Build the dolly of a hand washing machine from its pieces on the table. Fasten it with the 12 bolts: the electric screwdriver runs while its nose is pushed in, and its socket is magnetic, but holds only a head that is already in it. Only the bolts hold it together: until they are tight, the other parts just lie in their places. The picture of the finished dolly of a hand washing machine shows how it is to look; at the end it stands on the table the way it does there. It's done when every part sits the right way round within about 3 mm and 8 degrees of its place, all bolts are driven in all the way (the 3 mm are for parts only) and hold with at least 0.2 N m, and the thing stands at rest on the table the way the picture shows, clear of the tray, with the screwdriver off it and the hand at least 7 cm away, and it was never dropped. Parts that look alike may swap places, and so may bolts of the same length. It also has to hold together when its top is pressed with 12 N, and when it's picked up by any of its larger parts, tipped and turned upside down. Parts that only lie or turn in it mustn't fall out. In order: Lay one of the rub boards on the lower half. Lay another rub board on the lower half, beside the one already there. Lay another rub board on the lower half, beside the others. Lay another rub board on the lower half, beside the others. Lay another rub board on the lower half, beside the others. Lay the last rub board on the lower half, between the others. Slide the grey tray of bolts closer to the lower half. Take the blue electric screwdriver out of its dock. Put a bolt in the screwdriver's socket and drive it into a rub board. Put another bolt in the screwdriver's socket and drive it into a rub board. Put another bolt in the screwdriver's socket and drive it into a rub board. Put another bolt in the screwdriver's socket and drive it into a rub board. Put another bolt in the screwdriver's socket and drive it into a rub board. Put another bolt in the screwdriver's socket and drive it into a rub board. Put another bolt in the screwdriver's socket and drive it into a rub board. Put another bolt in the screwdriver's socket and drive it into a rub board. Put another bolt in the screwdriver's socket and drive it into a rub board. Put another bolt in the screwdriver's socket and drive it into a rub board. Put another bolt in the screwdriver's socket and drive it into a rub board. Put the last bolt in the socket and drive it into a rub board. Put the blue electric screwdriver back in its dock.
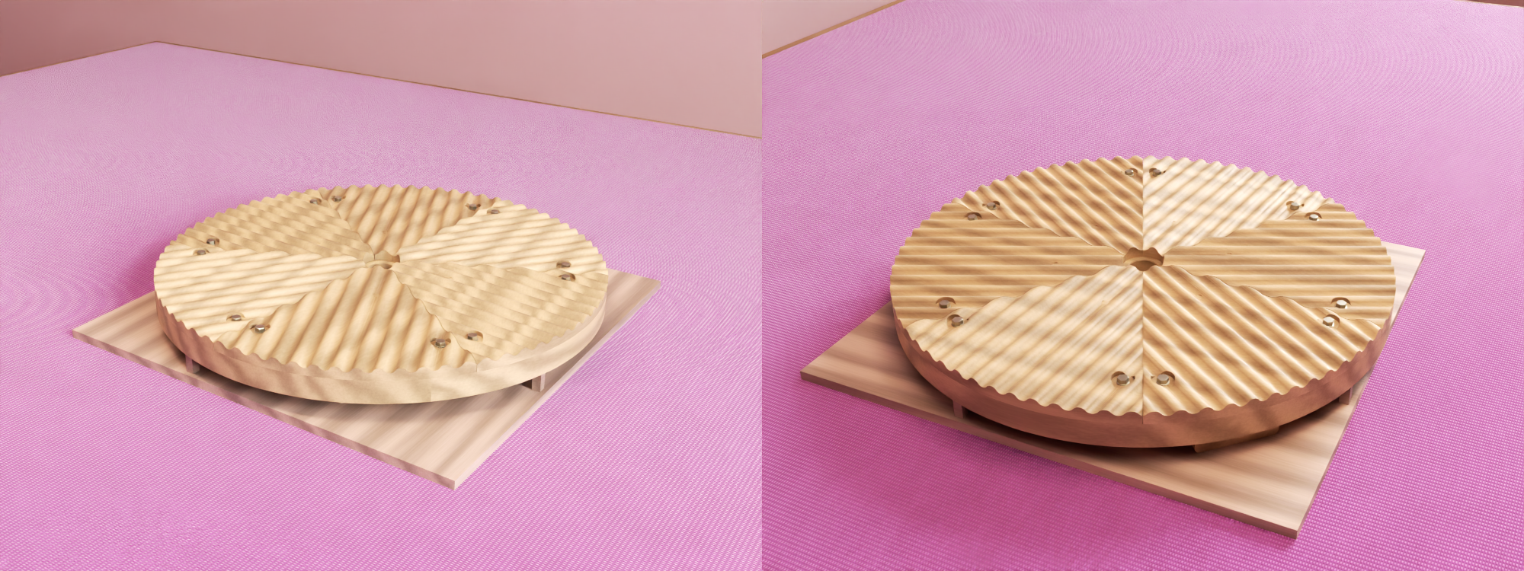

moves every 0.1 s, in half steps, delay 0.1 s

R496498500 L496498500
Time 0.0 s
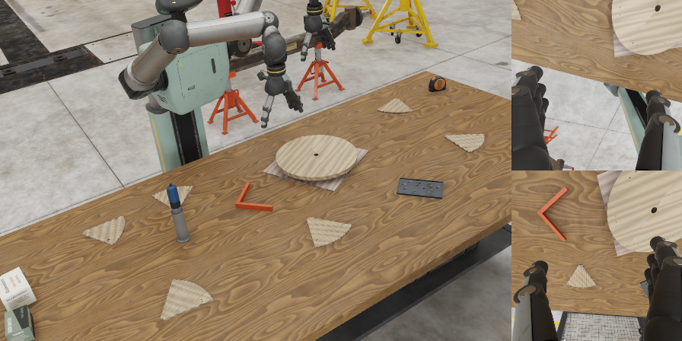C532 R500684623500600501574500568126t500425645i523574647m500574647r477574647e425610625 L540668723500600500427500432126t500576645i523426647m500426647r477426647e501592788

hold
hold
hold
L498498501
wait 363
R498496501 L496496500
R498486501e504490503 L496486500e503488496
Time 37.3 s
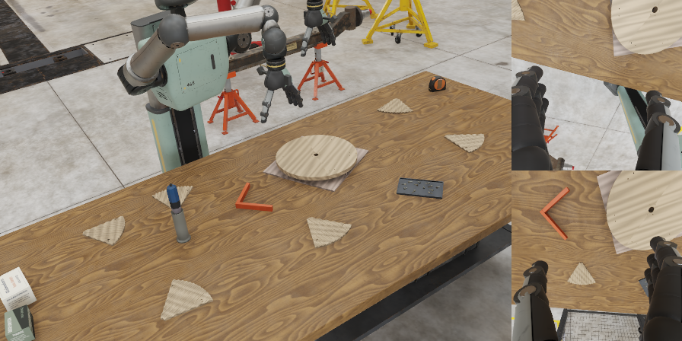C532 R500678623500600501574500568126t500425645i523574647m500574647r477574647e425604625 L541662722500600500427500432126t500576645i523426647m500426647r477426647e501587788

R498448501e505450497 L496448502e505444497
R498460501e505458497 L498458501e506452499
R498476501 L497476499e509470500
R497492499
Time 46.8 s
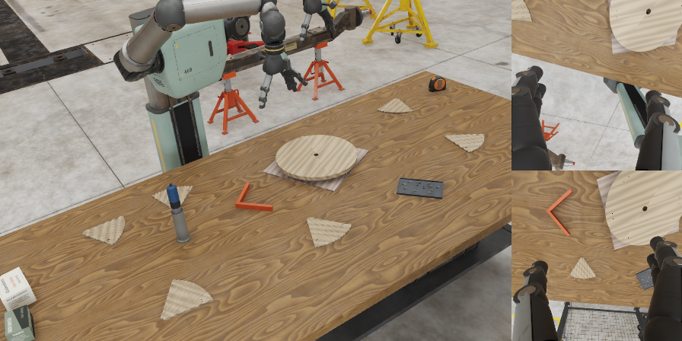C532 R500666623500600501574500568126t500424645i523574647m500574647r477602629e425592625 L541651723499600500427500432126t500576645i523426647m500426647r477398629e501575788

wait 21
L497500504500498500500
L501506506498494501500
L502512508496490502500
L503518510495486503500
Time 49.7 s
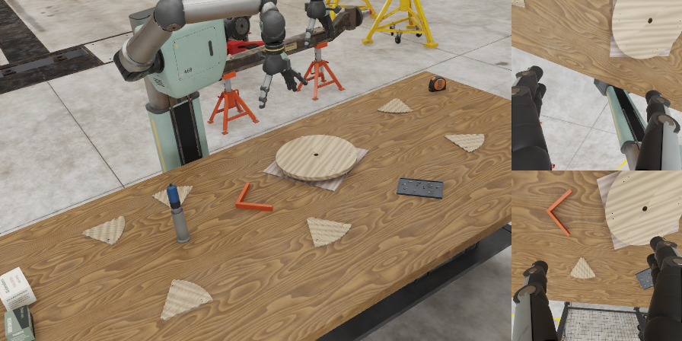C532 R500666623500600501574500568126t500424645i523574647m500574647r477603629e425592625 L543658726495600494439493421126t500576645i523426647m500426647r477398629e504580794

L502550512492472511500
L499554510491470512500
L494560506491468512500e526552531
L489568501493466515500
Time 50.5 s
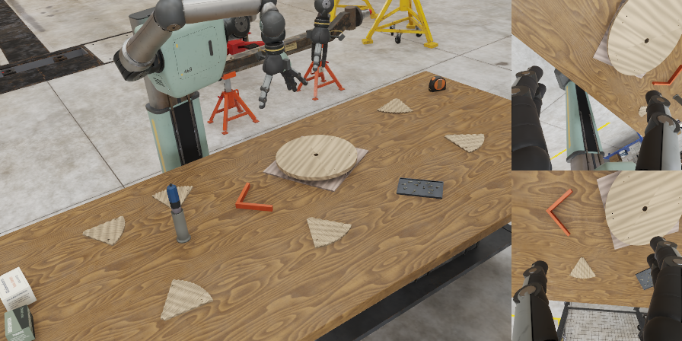C532 R500666623500600501574500568126t500424645i523574647m500574647r477603629e425592625 L540686726479595476488473404126t500576645i523426647m500426647r477398629e516605808

L447580461495464528500
L437578452496464530500e531592503
L426576445498464533500e532602496
L420566437499466535500
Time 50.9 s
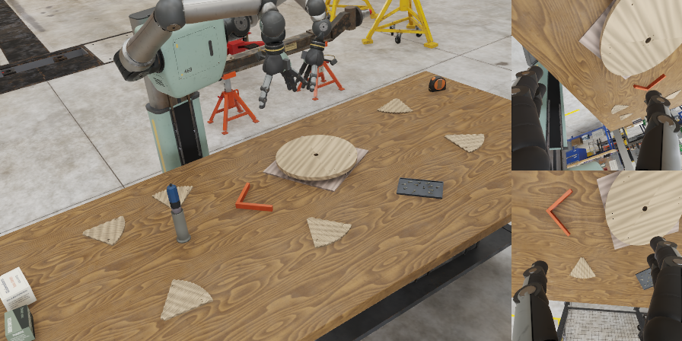C532 R500666623500600501574500568126t500424645i523574647m500574647r477603629e425592625 L528704716466588465521471407126t500576645i523426647m500426647r477398629e523624811

L421554434501470536500
L425542434503474535500e532600467
Re504502498 L437530439506480528500e528584460
L448520446508488523500e529564452
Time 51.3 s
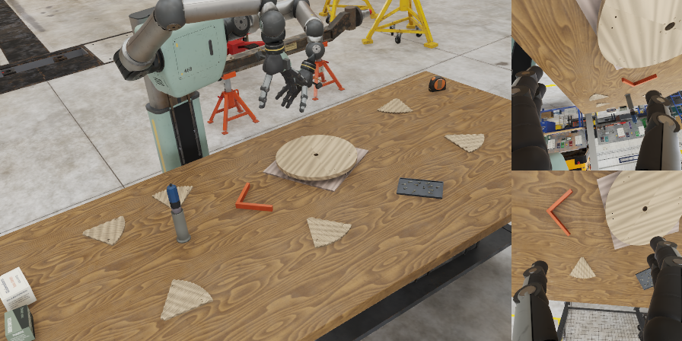C532 R500666623500600501574500568126t500424645i523574647m500574647r477603629e425592625 L512715702453577458547481414126t500576645i523426647m500426647r477398629e530646806

L447514445512490523500e533558439
L449510448514494517500e533542432
L452512453517498514500e531530431
L452510458517500511500e532522425
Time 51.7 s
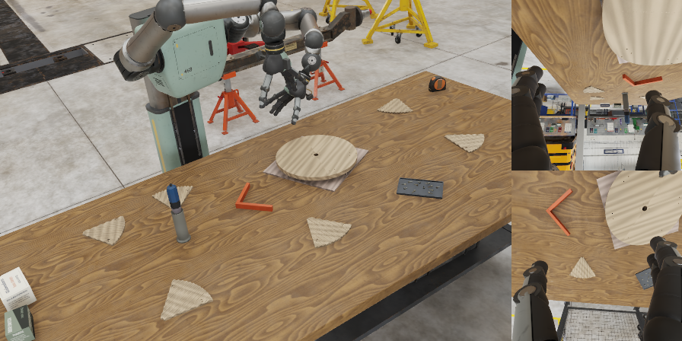C532 R500666623500600501574500568126t500424645i523574647m500574647r477603629e425592625 L501719691444574462553497415126t500576645i523426647m500426647r477398629e536657794

L457510462519500506500e529512423
L462510468521502500500e527502419
L464510472521502497500e526490415
L471512477524502494500e523480417
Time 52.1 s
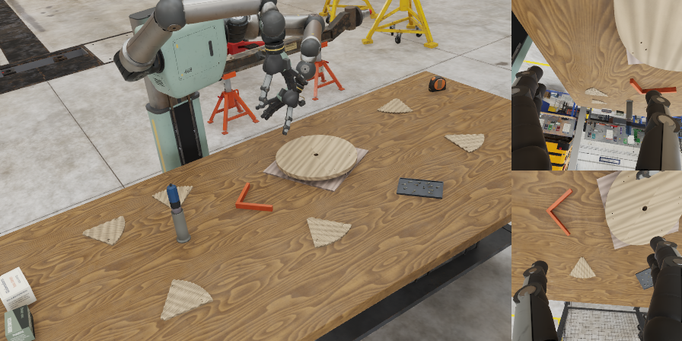C532 R500666623500600501574500568126t500424645i523574647m500574647r477603629e425592625 L493722683441576474553512416126t500576645i523426647m500426647r477398629e542660778

L480510484524500489500e518470417
L489510488524500485500e515462419
L498512492524500482500e510456422
L507512496525498479500e506450424
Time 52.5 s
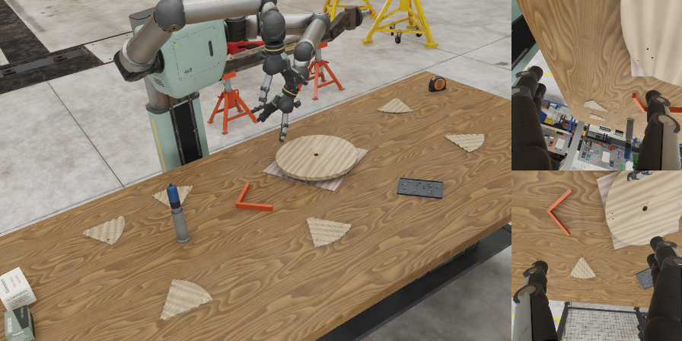C532 R500666623500600501574500568126t500424645i523574647m500574647r477603629e425592625 L489725680448584489554522419126t500576645i523426647m500426647r477398629e546653761

Re503502501 L516508500523496476500e500444429
L527506503521494472500e497442436
Re503496496 L534502504519494472500e492436440
L540502506518492470500e488440445
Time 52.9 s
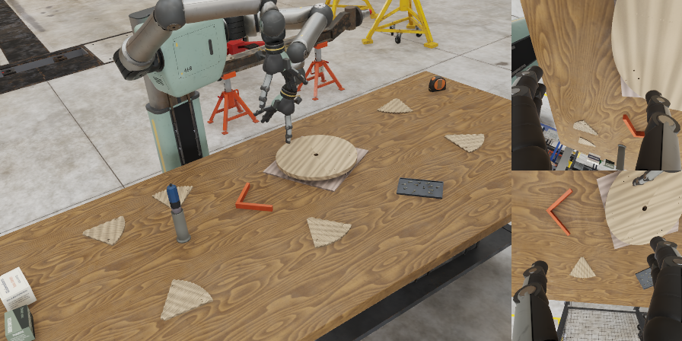C532 R500666623500600501574500568126t500424645i523574647m500574647r477603629e425591624 L495727680464593502561526425126t500576645i523426647m500426647r477398629e547641746

L547494506518490470500e485442451
L551488506515490469500e482438455
L552488508513490470500e481444460
L552484508511490471500e480446463
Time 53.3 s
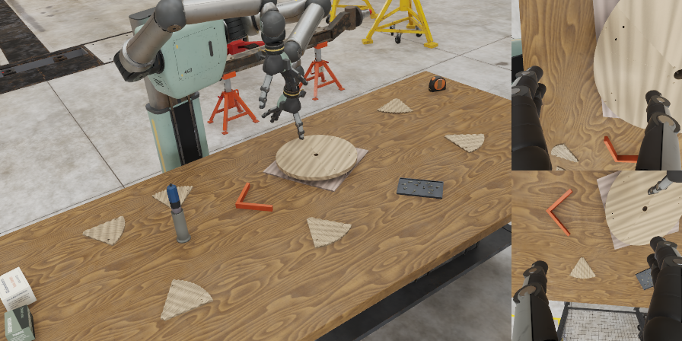C532 R500666623500600501574500568126t500424645i523574647m500574647r477603629e425593625 L506726682485598512571519433126t500576645i523426647m500426647r477398629e544628736

L550482509510490472500e478448469
L549480507508490473500e478452473
L545480507505492477500e479460478
L541478507505492479500
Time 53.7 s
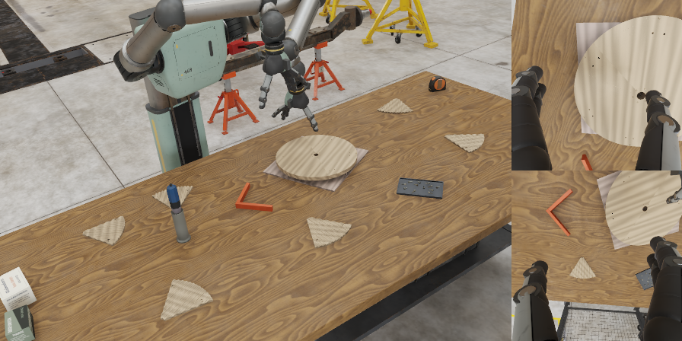C532 R500666623500600501574500568126t500424645i523574647m500574647r477603629e425592625 L519723684504598519579509440126t500576645i523426647m500426647r477398629e540617730

L536478508504492482500e482470485
L531482506503494485500
L523484504502496487500e485480485
L515488503501496490500
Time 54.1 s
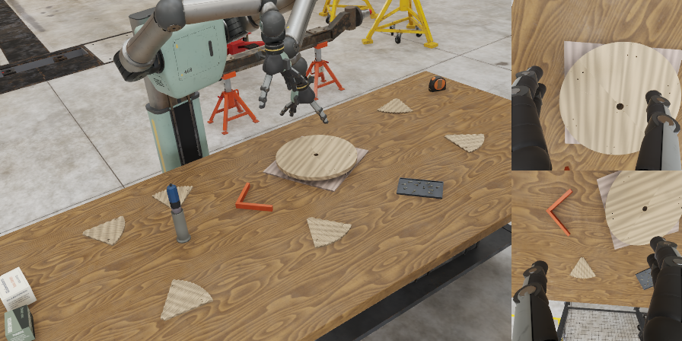C532 R500666623500600501574500568126t500424645i523574647m500574647r477603629e425592625 L527719685515597522583500444126t500576645i523426647m500426647r477398629e537610728

L508490502502496495500
L503494501501498497500
hold
hold
hold
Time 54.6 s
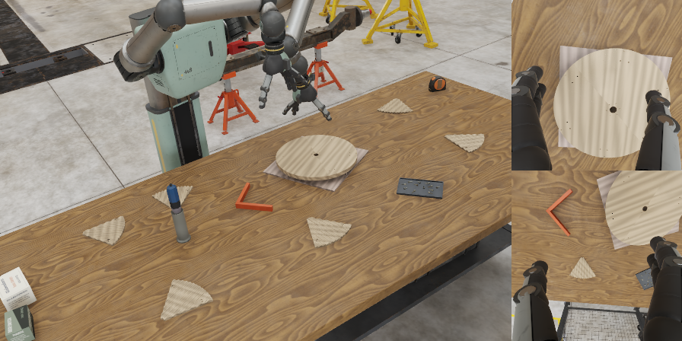C532 R500666623500600501574500568126t500424645i523574647m500574647r477603629e425592625 L529717685518596523584497446126t500576645i523426647m500426647r477398629e535608727

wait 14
R496500500t500501500i500499500m500499500 Lt500499500i500501500m500501500
R490502494t500504500i500496500m500496500 L502494499499494498500t500496500i500505500m500505500
R481506485498500501500t500508500i500492500m500492500e491490500 L506486494497484495500t500492500i500508500m500508500
R467514473496500505500t500510500i500490500m500490500e480480502 L510474490492468490500t500490500i500510500m500510500
R453520460494500506500t500511500i500490500m500490500e474476498 L515464485491456487500t500490500i500510500m500510500
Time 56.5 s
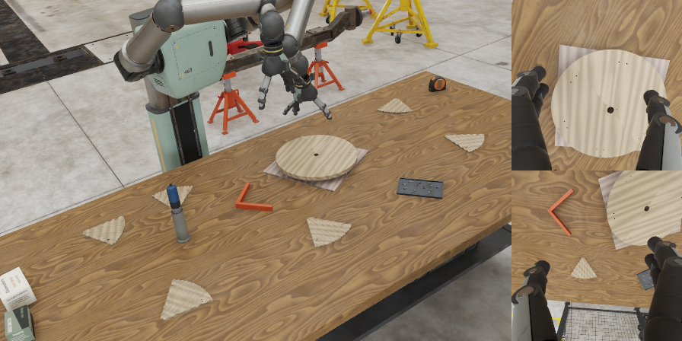C532 R498667622499600500574500568123t500429645i523569647m500569647r477603629e424592624 L530716685518596523587495450123t500571645i523431647m500431647r477398629e535608727

R444526451492500507500t500509500i500490500m500490500e470476498 L518458479488446486500t500491500i500510500m500510500e480468493
R437528443491500509500t500507499i500490499m500490499e472478499 L521454472487440484500t500493500i500511500m500511500
R433530441491500509500t500506499i500489499m500489499 L515450465487438484500t500494500i500511500m500511500e473468480
R435534444490500510500t500506500i500489500m500489500 L506452453487438484500t500494499i500511500m500511500e467468468
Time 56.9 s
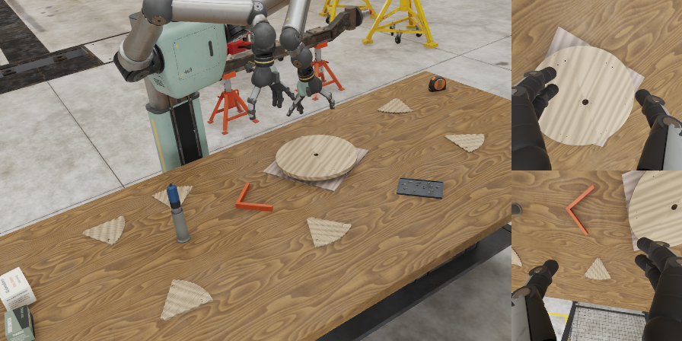C532 R487673611493600494573509567099t500440646i523556647m500556647r477603629e417586624 L535708680519596522598483488099t500561646i523444647m500444647r477398629e532602727

R435542447489500513500t500507500i500489500m500489500 L498450442486436483500t500493499i500511500m500511500
R436544453487500514500t500508500i500489500m500489500 L490452435484436484500t500492499i500511500m500511500e456474449
R442546461487500514500t500509500i500488500m500488500 L487456434485442485500t500491500i500512500m500512500
R450546471487500514500t500509499i500488500m500488500 L487458439486450487500t500491500i500512500m500512500e455482452
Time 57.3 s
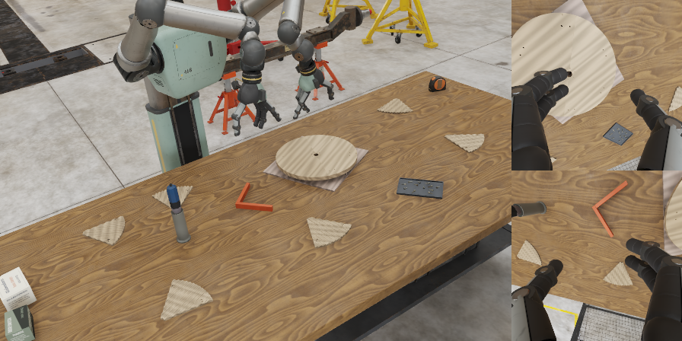C532 R473682599485598487572520566079t500446645i523543646m500543646r477603629e413587620 L535698668520596521589473536079t500553645i523457647m500457647r477398629e524595719

R463536482490500510500t500510499i500488500m500488500 L489470456491462491500t500490500i500512500m500512500e460482460
R476522490492500507500t500510500i500488500m500488500 L494478472494474494500t500490500i500512500m500512500
R486510496t500510500i500488500m500488500 L495488487496486497500t500490500i500512500m500512500
Rt500510500i500488500m500488500 Lt500490500i500512500m500512500
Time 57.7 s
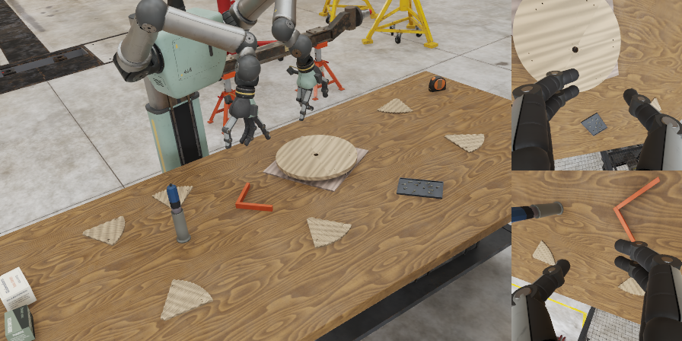C532 R465690594477595479570531564055t500457645i523529647m500529647r477603629e414589618 L533691658521595521572470563055t500543645i523471647m500471647r477398629e516592711

Rt500511500i500488500m500488500 Lt500489500i500512500m500512500
Rt500512500i500489500m500489500 Lt500488500i500511500m500511500
Rt500512500i500495500m500495500 Lt500488500i500506500m500506500
Rt500512500i500495500m500495500 Lt500487500i500505500m500505500 B500500498
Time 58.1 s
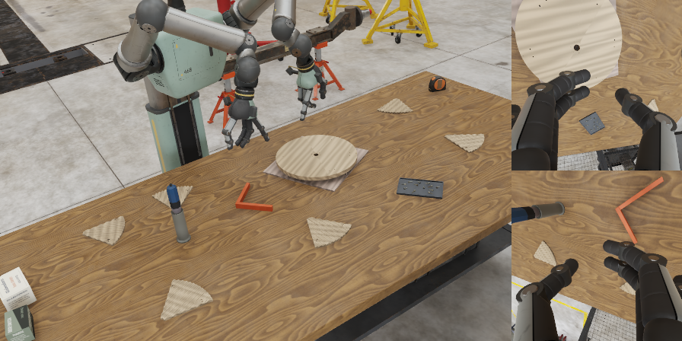C532 R464690594477595479570531564030t500468645i523516647m500516647r477603629e413590617 L533690657521596520570471565030t500532645i523485647m500485647r477398629e516592711

Rt500512500 Lt500487500 B499499491
Rt500512500i500498500m500498500 Lt500488500 B498497480
Rt500503499i500496499m500496499r500499501 Lt500493497i500506497m500506497r500502502 B497496469
R495498498500500500500t500511495i500490496m500490496r500496504 Lt500486493i500512494m500512494r500504503 B496495460
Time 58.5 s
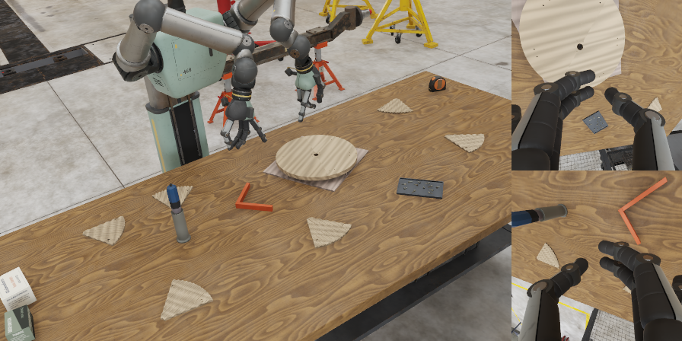C532 R460690592476595479572532562012t500481645i523511647m500511647r477603629e410590617 L531691654521596520572471563011t500518645i523489647m500489647r477398629e515592708

Rt500518491i500484493m500484493r500494505 Lt500497500i500499500m500499500r500499500 B495493451
Rr500494505 B495492443
Rt500510496i500494497m500493497r500494505 B494492436
R496500502t500506498i500501501m500494498r500494505 B493491430
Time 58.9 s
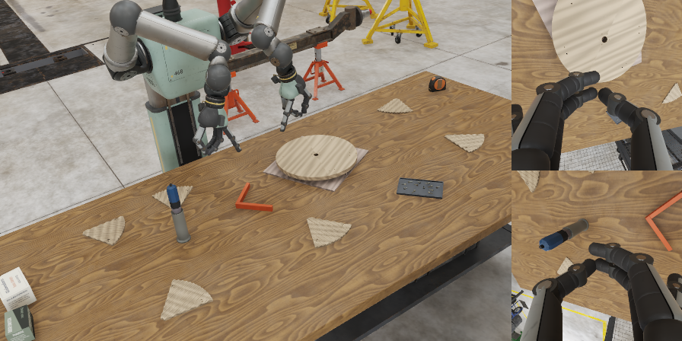C532 R437690585473595483580532551000t500491641i523498641m500504644r477597634e391590617 L515690636524596516581471552002t500512644i523492645m500492646r477398629e508592692

Rt500495504i500515506m500507502r500506495 B493491427
Ri500514506m500506502r500506495 B492491423
Rt500496503r500505496 B492490421
Rr500504496 B492490422
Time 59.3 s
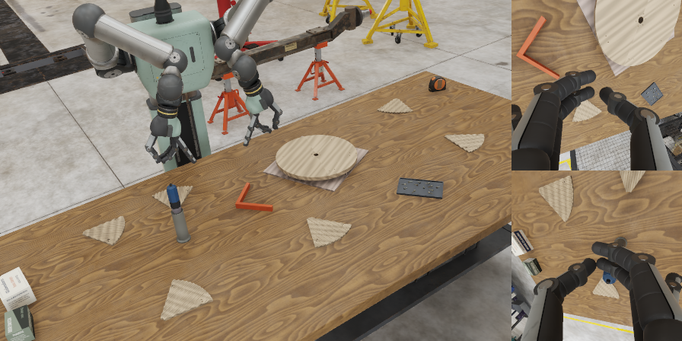C532 R399690581470595490589532532002t500489643i523506645m500508646r477599633e362590623 L487690613527596511590471532005t500513645i523490646m500490647r477397629e493592670

B492490423
B492490424
Rr500503498 B493491427
B494492433
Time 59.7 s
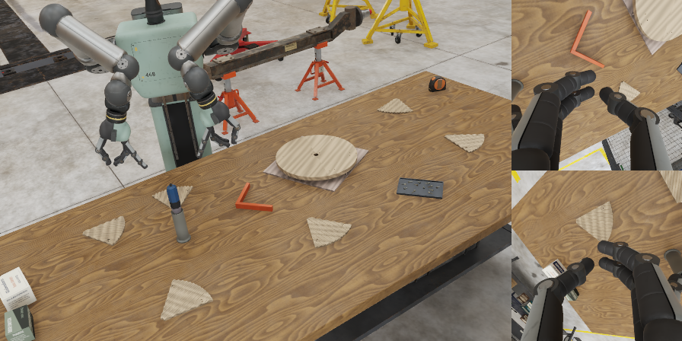C532 R360690587469595497594532510006t500487645i523510646m500510646r477599632e333590636 L453690597529596504595471510006t500513645i523490647m500490647r477397629e472592651

Rr500504497 B494492440
Rr500502498 B495493447
B496494456
B497496465
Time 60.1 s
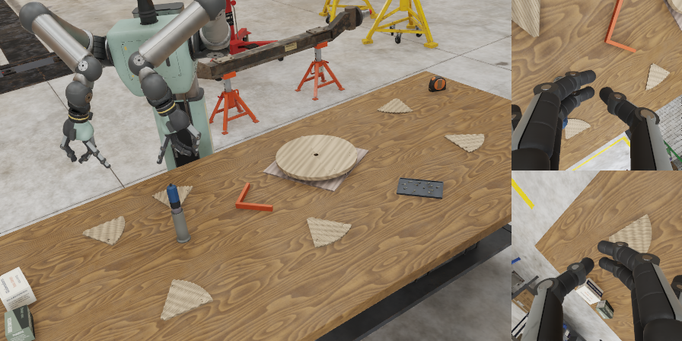C532 R331690597469595503595531493006t500487645i523510647m500510646r477603629e314590650 L424690590529596499595471493006t500513645i523490647m500490647r477397629e452592639

Rr500502498 B497497476
B499498486
hold
hold
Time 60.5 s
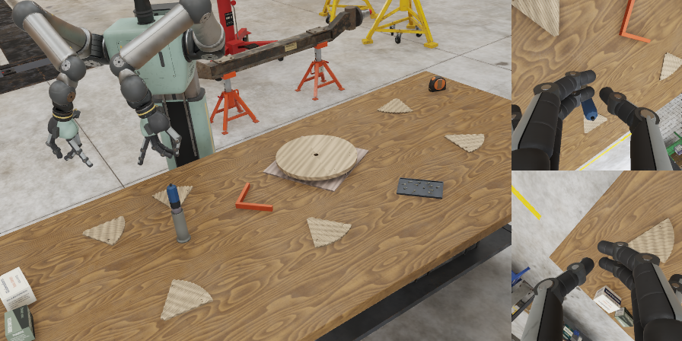C532 R319690603469595505594531485006t500487645i523510647m500510646r477600631e306590658 L411690589529596496594471485006t500513645i523490647m500490647r477397629e443592636

hold
hold
hold
hold
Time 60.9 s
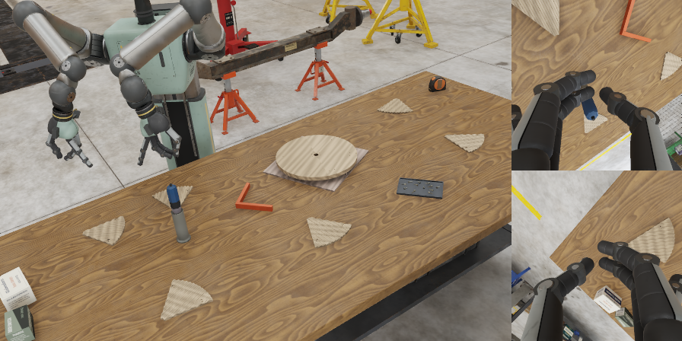C532 R319690603469595505594532485006t500487645i523510647m500510646r477601631e306590657 L411691589529596496594471485006t500513645i523490647m500490647r477397629e443592635

hold
R501498502
hold
hold
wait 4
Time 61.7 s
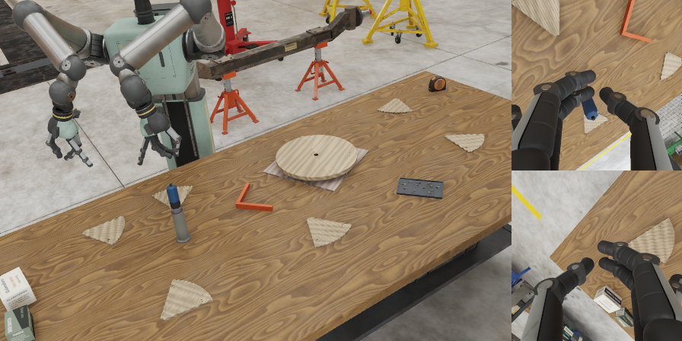C532 R319690603469595505594532485006t500487645i523510647m500510646r477601631e306590658 L411690589529596496594471485006t500513645i523490647m500490647r477397629e443592635

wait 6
R498500501 L499500503
R489506497500498500500 L489506501500498500500
R476516490500496500500 L478516501500496500500
R462528480500494500500 L463528500500494500500
R448536471500492500500 L449538498500492500500
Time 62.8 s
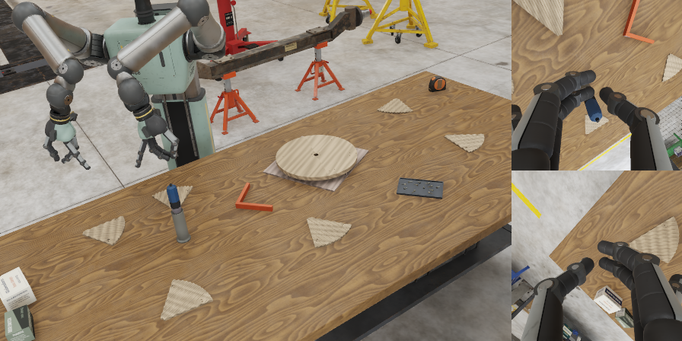C532 R316693601469595505594532487006t500487645i523510647m500510646r477601631e305591657 L408693589529596497595471487006t500513645i523490647m500490647r477397629e441593634

R438542466500490500500e473542480 L437548498500490500500
R434548463499488498500e464554476 L432554496498488501500
R434552463497490499500e462562475 L435558497498488501500
R440558465498490501500 L443564499500490500500
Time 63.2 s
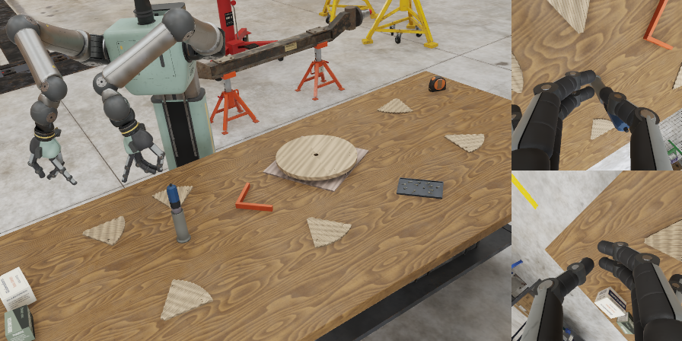C532 R302703593469595503595531494006t500487645i523510647m500510646r477601631e299599653 L394704587529596499595471495006t500513645i523490647m500490647r477397629e429602630

R455570472498492501500e477572474 L461574499500494500500
R473578483498494501500 L478578498498496501500
R488576495e484572479 L493574499
R499566503 L502562504
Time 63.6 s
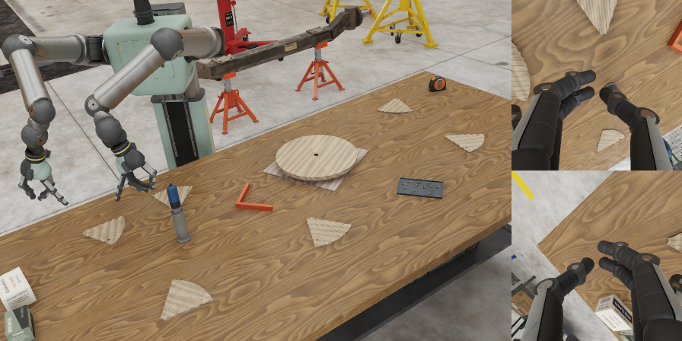C532 R293719587469595501595531499006t500487645i523510647m500510646r477601631e293613648 L386721587530595501596470499006t500513645i523489647m500489647r477397629e418615627

R503546505 L504542503
R504528503 L502528504
R504512503 L502512504
hold
